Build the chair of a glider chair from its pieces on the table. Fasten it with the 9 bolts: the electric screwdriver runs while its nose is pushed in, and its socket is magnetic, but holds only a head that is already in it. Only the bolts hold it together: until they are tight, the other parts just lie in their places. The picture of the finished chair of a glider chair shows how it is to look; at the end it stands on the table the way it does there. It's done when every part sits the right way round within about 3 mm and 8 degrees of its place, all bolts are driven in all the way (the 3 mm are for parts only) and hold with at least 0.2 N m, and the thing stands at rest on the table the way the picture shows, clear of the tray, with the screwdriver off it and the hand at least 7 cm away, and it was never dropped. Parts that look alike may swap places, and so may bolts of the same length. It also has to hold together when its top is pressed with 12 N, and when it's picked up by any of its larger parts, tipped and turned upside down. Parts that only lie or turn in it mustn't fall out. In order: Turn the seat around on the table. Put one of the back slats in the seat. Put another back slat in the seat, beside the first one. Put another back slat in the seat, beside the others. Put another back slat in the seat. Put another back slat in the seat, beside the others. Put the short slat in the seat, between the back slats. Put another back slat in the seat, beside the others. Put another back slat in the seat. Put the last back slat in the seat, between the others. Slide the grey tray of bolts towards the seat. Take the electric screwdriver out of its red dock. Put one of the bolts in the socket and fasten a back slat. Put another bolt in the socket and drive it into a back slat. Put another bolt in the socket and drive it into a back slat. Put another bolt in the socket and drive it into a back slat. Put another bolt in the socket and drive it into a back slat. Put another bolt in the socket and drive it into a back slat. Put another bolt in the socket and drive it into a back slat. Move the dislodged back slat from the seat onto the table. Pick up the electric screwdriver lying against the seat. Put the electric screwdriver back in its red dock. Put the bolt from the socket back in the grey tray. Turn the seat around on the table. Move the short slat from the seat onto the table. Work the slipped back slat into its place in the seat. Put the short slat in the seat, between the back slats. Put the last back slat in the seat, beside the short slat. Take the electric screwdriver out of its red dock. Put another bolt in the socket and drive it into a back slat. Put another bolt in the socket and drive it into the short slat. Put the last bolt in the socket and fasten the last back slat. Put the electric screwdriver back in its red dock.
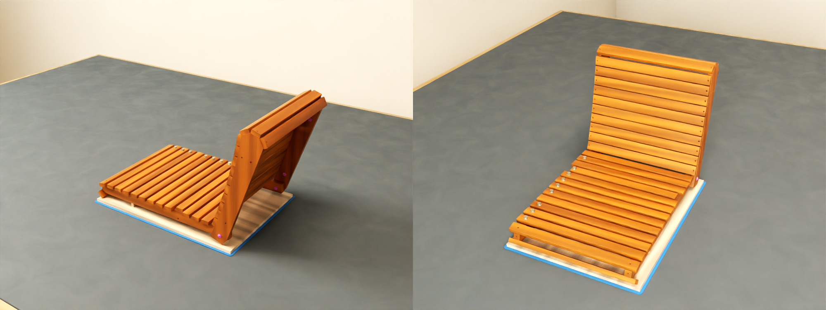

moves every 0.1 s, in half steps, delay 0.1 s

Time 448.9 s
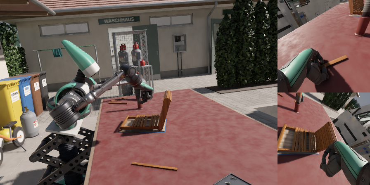C513 R503573488500600500567500574000t517539605i519550607m507544566r490541559l479540553e421560434 L507621683481592467414500551003t517467606i518441608m507457574r491460566l479461560e421577679

Lt501498500i501505500
Lt500498500i500503500
Lt500499499i500502499l500500499
Lt500498498i500503497m500500497r500499498l501500497
Lt501497498i501505497r500500497
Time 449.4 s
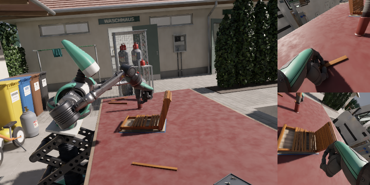C513 R503573488500600500567500574000t517539605i519550607m507544566r490541559l479540553e421560434 L507621683481592467414500551002t517467607i518443609m507457574r491460566l479461559e421577679

Lt501496498m500500497
Li501505498m500500497r500500497l500500498
Lm500500497l500499498
Lm500500497r499499498
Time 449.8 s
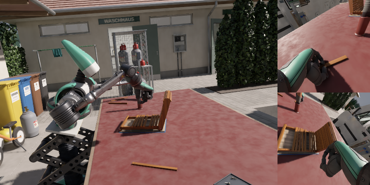C513 R503573488500600500567500574000t517539605i519550607m507544566r490541559l479540553e421560434 L507621683481592467414500551002t518467607i519443608m507456570r491460562l479461556e421577679

Lr499499498l500499498
Lm500499498
Lt500497498r500499498l500499499
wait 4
L500498500
L499484502
L500466500
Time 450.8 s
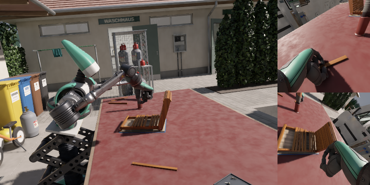C513 R503573488500600500567500574000t517539605i519550607m507544566r490541559l479540553e421560434 L507621683480592467414500551002t518467607i519443609m507455566r490459559l478459554e421577679

L509448489
L522438474500498500500
L538428456500496500500
L548424445
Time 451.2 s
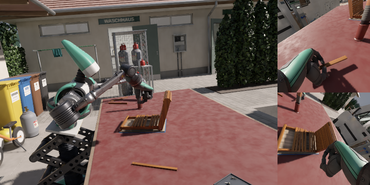C513 R503573488500600500567500574000t517539605i519550607m507544566r490541559l479540553e421560434 L509613681481592467414500551002t518467607i519443609m507455566r490459559l478459554e422574679

L553426434501496498500
L554430428501494498500
L553436422501494498500
L551440419501494498500e534474477
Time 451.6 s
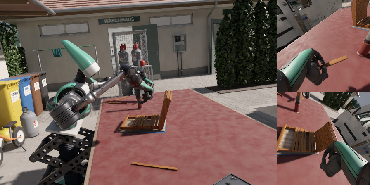C513 R503573488500600500567500574000t517539605i519550607m507544566r490541559l479540553e421560434 L519598669482593467412500548002t518467607i519443609m507455566r490459559l478459554e429570676

L549444415501494498500
L546446411500492500500
L542454406500492500500
L539456404501492498500
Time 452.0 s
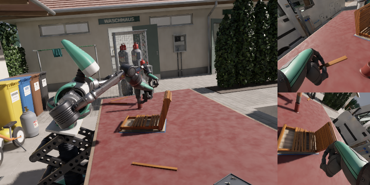C513 R503573488500600500567500574000t517539605i519550607m507544566r490541559l479540553e421560434 L529587652484593467410500544002t518467607i519443609m507455566r490459559l478459554e436565670

L534462400501494498500
L529464397501492498500e528480473
L522470393501492498500i501505497
L515474390501492498500
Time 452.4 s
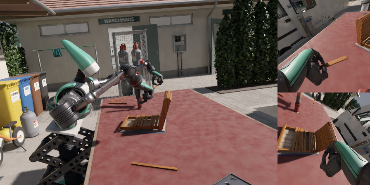C513 R503573488500600500567500574000t517539605i519550607m507544566r490541559l479540553e421560434 L536579632486593467408500539002t518467607i519443609m507455566r490459559l478459554e443562664

L506484389500492500500
L501488388500492500500e518490480
L494496389501492498500
L487502389501492498500
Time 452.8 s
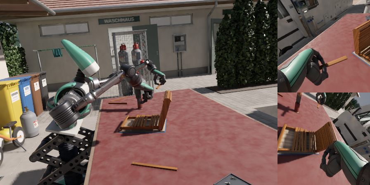C513 R503573488500600500567500574000t517539605i519550607m507544566r490541559l479540553e421560434 L538575610488594467406500534002t518467607i519443608m507455566r490459559l478459554e446560660

L480506389501494498500
L474514390500494500500
L469522394500494500500e513498480
L465526396500492500500
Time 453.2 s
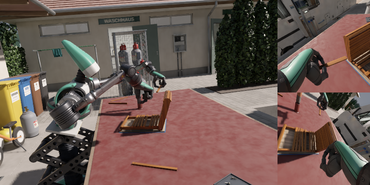C513 R503573488500600500567500574000t517539605i519550607m507544566r490541559l479540553e421560434 L535577588490594467404500529002t518467607i519443608m507455566r490459559l478459554e450560656

L461526398501492498500
L458532401500494500500
L454536406500494500500t500497499
L452538409500494500500e515500469
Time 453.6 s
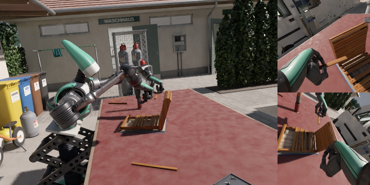C513 R503573488500600500567500574000t517539605i519550607m507544566r490541559l479540553e421560434 L527582567492594467403501525002t518467607i519443608m507455566r490459559l478459554e452560651

L451540411501494498500
L448542411500496500500
L451550418502496501500
L457550424502496501500t500496498
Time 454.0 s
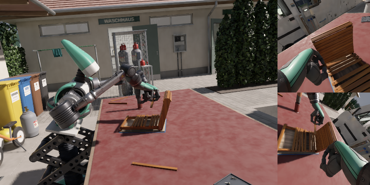C513 R503573488500600500567500574000t517539605i519550607m507544566r490541559l479540553e421559434 L518591549494594467402501521002t517467607i519444608m507455566r490459559l478459554e456561644

L462548434500496500500
L465546444500496500500e513510465
L477542459
L491540470
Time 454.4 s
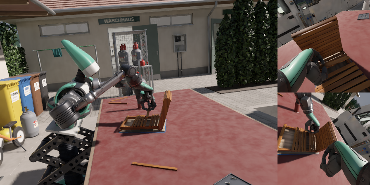C513 R503573488500600500567500574000t517539605i519550607m507544566r490541559l479540553e421560434 L510601535494594468402500518002t517467607i519444608m507455566r490459559l478459554e459564636

L501534484
L507528493
L507516500
L504506501i500504498
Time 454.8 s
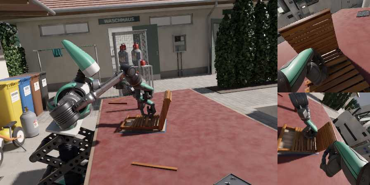C513 R503573488500600500567500574000t517539605i519550607m507544566r490541559l479540553e421560434 L509608531495595468402500518002t517467607i519444608m507455566r490459559l478459554e460567633

hold
hold
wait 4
Lt500496497
hold
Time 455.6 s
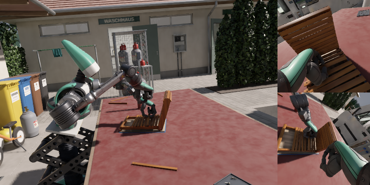C513 R503573488500600500567500574000t517539605i519550607m507544566r490541559l479540553e421560434 L510609531495595468402500518002t517467607i518444608m507455566r490459559l478459554e460567633

hold
hold
hold
hold
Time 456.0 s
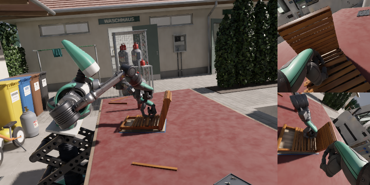C513 R503573488500600500567500574000t517539605i519550607m507544566r490541559l479540553e421560434 L510609531495595468402500518002t517467607i518443608m507455566r490459559l478459554e460567633

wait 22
L497504501494498501500
L496508499489498502500
L496512499489500502500
L497510501
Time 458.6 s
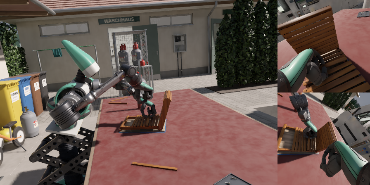C513 R503573488500600500567500574000t517539605i519550607m507544566r490541559l479540553e421560434 L509609531494593464401500517002t517467607i518443608m507455566r490459559l478459554e459569634

L500510500
L500508500
L500506500
hold
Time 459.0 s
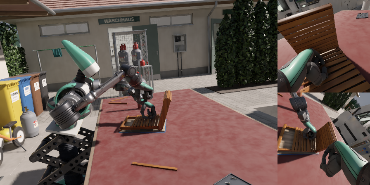C513 R503573488500600500567500574000t517539605i519550607m507544566r490541559l479540553e421560434 L509612531494592462401500517002t517467607i518443608m507455566r490459559l478459554e459571635

L498502499503500499500
hold
hold
hold
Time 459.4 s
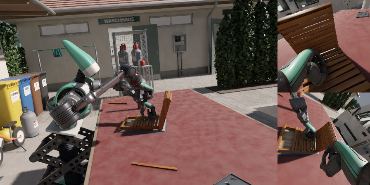C513 R503573488500600500567500574000t517539605i519550607m507544566r490541559l479540553e421560434 L509612531494593463402500517002t517467607i518443608m507455566r490459559l478459554e459571634

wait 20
L501498503
Lt499496498
hold
hold
L500500500503500499500
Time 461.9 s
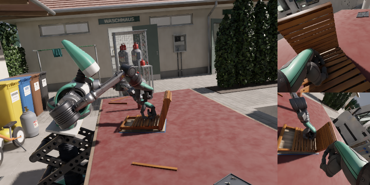C513 R503573488500600500567500574000t517539605i519550607m507544566r490541559l479540553e421560434 L509612531494593463401500517002t517467607i518443608m507455566r490459559l478459554e459571634

hold
L500500500503500499500
L500500500503500499500
Li501504498
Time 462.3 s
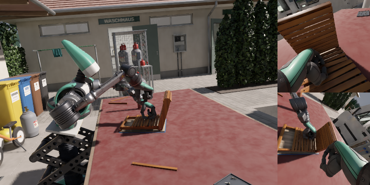C513 R503573488500600500567500574000t517539605i519550607m507544566r490541559l479540553e421560434 L509612531494593465401500517002t516466607i518443608m507455566r490459559l478459554e459570634

hold
hold
hold
Lt501496497
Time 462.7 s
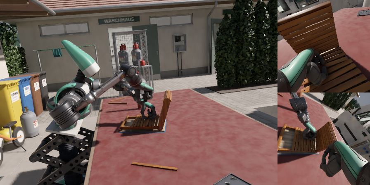C513 R503573488500600500567500574000t517539605i519550607m507544566r490541559l479540553e421560434 L509612531494594466401500517002t516466607i519443608m507455566r490459559l478459554e459570633

hold
Lt501496498
hold
hold
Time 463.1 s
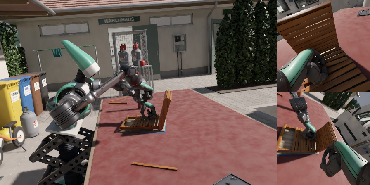C513 R503573488500600500567500574000t517539605i519550607m507544566r490541559l479540553e421560434 L509612531494594466401500517002t517466606i519443609m507455566r490459559l478459554e459570633

hold
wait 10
L497498501t501497498
L497494501
L500492500
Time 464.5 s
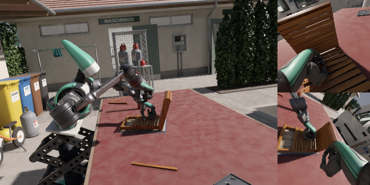C513 R503573488500600500567500574000t517539605i519550607m507544566r490541559l479540553e421560434 L509612531494594466401500517002t517466607i519443609m507455566r490459559l478459554e459570633

L500492500500496500500
L499494502500494500500
L497496501502492501500
L499498502502492501500
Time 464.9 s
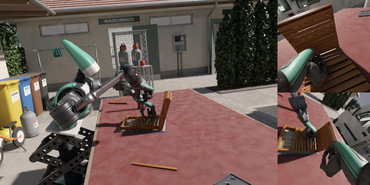C513 R503573488500600500567500574000t517539605i519550607m507544566r490541559l479540553e421560434 L509611531495594465401500514002t517466607i519443609m507455566r490459559l478459554e459570633

L498502499e501492496
L500506500
L500506500
L499508502
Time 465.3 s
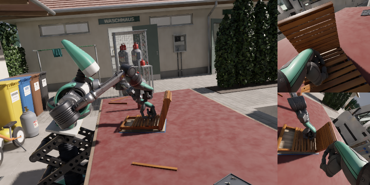C513 R503573488500600500567500574000t517539605i519550607m507544566r490541559l479540553e421560434 L509611531496594466401500512002t517466607i519443609m507455566r490459559l478459554e460569633

hold
L500502500503500499500
L500498500504500501500
L498498499504500501500
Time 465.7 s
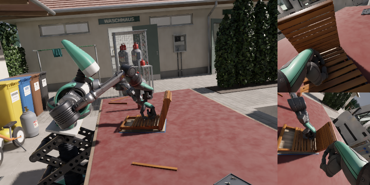C513 R503573488500600500567500574000t517539605i519550607m507544566r490541559l479540553e421560434 L509612531496594467401500512002t517466607i519443609m507455566r490459559l478459554e460569632

L500498500503500499500
hold
hold
L498500499
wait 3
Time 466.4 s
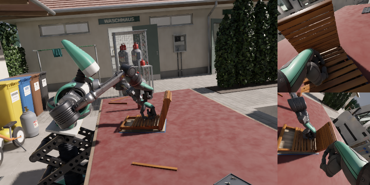C513 R503573488500600500567500574000t517539605i519550607m507544566r490541559l479540553e421560434 L509612531496595468401499512002t517466607i519443609m507455566r490459559l478459554e460568632

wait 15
L500498500500502500500
L500496500500504500500
L501496503500506500500
hold
L500498500
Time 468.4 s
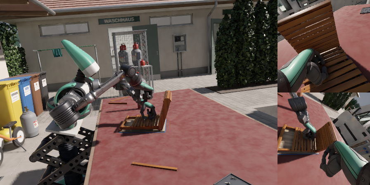C513 R503573488500600500567500574000t517539605i519550607m507544566r490541559l479540553e421560434 L509612531495595469401499514002t517466607i519443609m507455566r490459559l478459554e460568632

L498500499503502499500
hold
L500500500503500499500
hold
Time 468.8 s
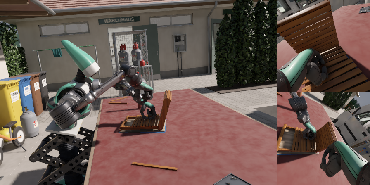C513 R503573488500600500567500574000t517539605i519550607m507544566r490541559l479540553e421560434 L509612531495595470401500516002t517466607i519443609m507455566r490459559l478459554e460568632

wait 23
L499498502
hold
L499500502503500499500
hold
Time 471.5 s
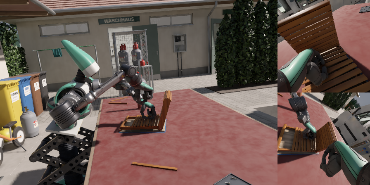C513 R503573488500600500567500574000t517539605i519550607m507544566r490541559l479540553e421560434 L509612532495595470401500515002t517466607i519443609m507455566r490459559l478459554e460568632

L500500500503500499500
hold
Lt500497499
hold
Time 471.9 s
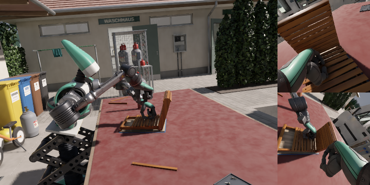C513 R503573488500600500567500574000t517539605i519550607m507544566r490541559l479540553e421560434 L509612532495596472401500515002t517466607i519443609m507455566r490459559l478459554e460568631

hold
hold
hold
hold
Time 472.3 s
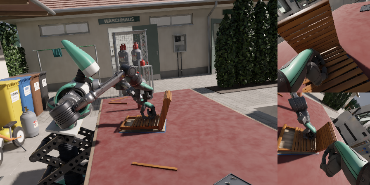C513 R503573488500600500567500574000t517539605i519550607m507544566r490541559l479540553e421560434 L509612532495596472401500515002t517467607i519444608m507455566r490459559l478459554e460568631

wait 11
Lt501496498
hold
hold
hold
hold
hold
hold
L500498500
hold
L502498501
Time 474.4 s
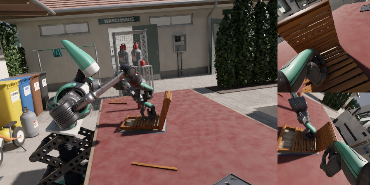C513 R503573488500600500567500574000t517539605i519550607m507544566r490541559l479540553e421560434 L509612532495596472401500515002t517467607i519444608m507455566r490459559l478459554e460568631

L501500503503500499500
hold
L498500499503500499500
L498500499503500499500
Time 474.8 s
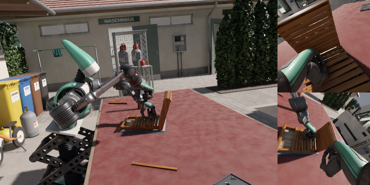C513 R503573488500600500567500574000t517539605i519550607m507544566r490541559l479540553e421560434 L509612532495596473401500515002t518467607i519444608m507455566r490459559l478459554e460567631

hold
hold
hold
hold
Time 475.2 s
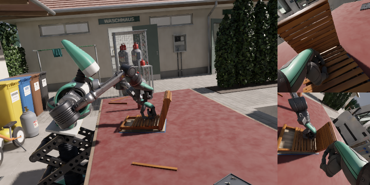C513 R503573488500600500567500574000t517539605i519550607m507544566r490541559l479540553e421560434 L509612532496597474401500515002t518467607i519444608m507455566r490459559l478459554e460567630

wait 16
Lt500498499i500501499
Lt500501500i500499500
hold
Lt500502500i500498500
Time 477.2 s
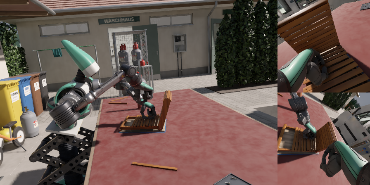C513 R503573488500600500567500574000t517539605i519550607m507544566r490541559l479540553e421560434 L509612532496596474401500515002t518467607i519444608m507455566r490459559l478459554e460567630

Lt500503500i499495500m500501503r500500502l500500502
Lt500501500m500501505r500502503
Lt500499500m500500506r500502503
Lm500500505r500502503l500500502
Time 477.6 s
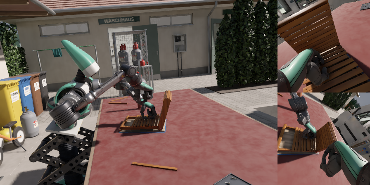C513 R503573488500600500567500574000t517539605i519550607m507544566r490541559l479540553e421560434 L509612532496596474401500515006t518469607i518439608m507456569r490459561l478459555e460567630

Lm500500502r500500502
Lm499500502r500500502
Lr500500502l500500501
Lr500500502
Lr500499502l501502503
Ll501502502
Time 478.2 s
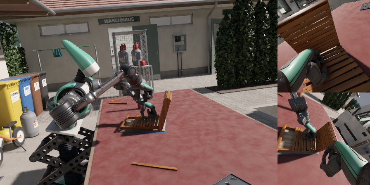C513 R503573488500600500567500574000t517539605i519550607m507544566r490541559l479540553e421560434 L509612532496596474401500515005t518468607i518438608m506456574r490461566l478460558e460567630

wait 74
L500492500
L500486500t500502500i500499500
L498486489497500501500
L494492472494500501500
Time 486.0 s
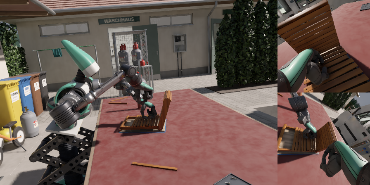C513 R503573488500600500567500574000t517539605i519550607m507544566r490541559l479540553e421560434 L509611532496596474401500515006t518468607i518438608m506456574r490460566l479461559e460567630

L493498460492502502500
L492498457490502501500e505504477
L493500460490500501500
L493500460490500501500
